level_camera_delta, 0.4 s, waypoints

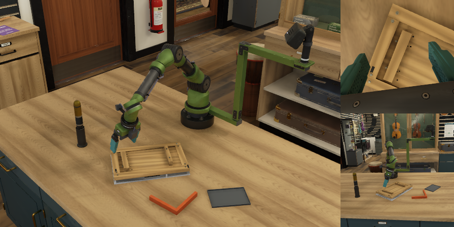R -190 936 1372, -24 94 25, 71 0 70, 94. Camera 1051, 0 50 87, 100 0 0

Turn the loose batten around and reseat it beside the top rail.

R501503500490507492477
